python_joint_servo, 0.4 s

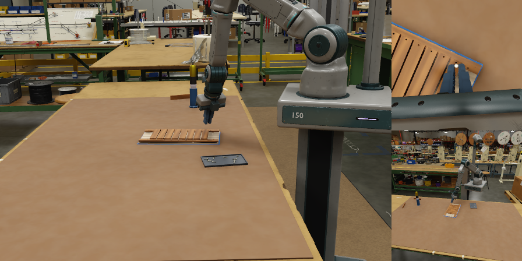R joints 108 53 -7 115 36 -9 -10, -184 -450 61, -29 -24 -93, -67 74 2, 6. Torso joints 610. Base. Camera 1535 28 547, -92 -28 -28, -29 96 -2
arm.servo_j([1.887, 0.920, -0.121, 2.016, 0.628, -0.157, -0.181])
arm.gripper.move(0.006)
torso.move(0.610)
base.move(0.000, 0.000, 0.000)

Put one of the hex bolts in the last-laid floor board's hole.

arm.servo_j([1.951, 0.962, -0.062, 2.001, 0.528, -0.215, -0.118])
arm.gripper.move(0.000)
base.move(0.000, 0.000, 0.001)
